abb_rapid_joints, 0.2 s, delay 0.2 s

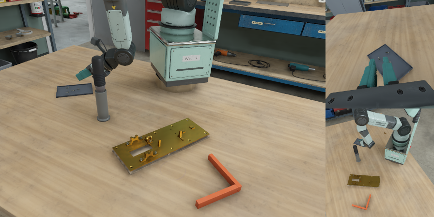R joints -35 60 -7 134 -126 61 17, 419 13 91, 73 -44 -52, -51 -86 1, 18. Camera 401 960 506, -28 -80 -53, -95 31 4
MoveAbsJ [-35.5,60.3,-6.6,134.4,-126.3,61.3,17.3], vmax, fine, tool0;
g_MoveTo 18.2;

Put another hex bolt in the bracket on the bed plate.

MoveAbsJ [-32.4,71.1,-8.9,127.0,-126.2,65.9,21.5], vmax, fine, tool0;
